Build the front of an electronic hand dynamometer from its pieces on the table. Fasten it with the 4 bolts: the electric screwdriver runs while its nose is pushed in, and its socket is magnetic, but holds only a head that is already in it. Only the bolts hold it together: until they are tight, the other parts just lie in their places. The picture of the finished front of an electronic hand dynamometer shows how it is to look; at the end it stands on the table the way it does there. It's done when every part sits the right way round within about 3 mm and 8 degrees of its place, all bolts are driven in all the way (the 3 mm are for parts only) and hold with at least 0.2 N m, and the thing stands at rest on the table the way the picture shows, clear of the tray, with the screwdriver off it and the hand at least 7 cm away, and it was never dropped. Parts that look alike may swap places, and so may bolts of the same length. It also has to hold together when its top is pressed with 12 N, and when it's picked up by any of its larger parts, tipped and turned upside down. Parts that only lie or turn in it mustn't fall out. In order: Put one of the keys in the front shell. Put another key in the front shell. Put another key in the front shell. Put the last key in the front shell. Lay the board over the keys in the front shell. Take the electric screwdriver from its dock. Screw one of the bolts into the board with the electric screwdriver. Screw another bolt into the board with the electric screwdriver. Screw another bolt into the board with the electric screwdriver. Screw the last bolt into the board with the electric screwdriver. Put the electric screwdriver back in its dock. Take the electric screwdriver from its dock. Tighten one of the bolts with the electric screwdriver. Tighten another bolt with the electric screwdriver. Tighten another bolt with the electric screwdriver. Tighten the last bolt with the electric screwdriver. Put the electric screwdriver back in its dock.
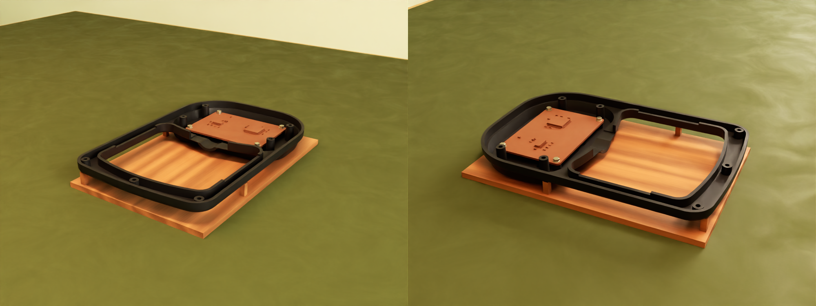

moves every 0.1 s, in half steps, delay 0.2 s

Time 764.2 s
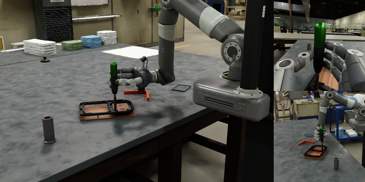C517 R474595593416493446446499584024t500474675i530521678m500522678r470521678e538505604

hold
hold
hold
hold
hold
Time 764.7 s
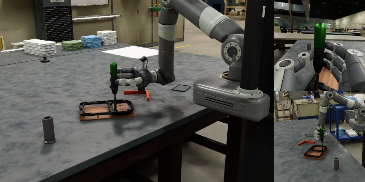C517 R474595593416493446446499584024t500474675i530521678m500522678r470521678e538505604

hold
hold
hold
hold
hold
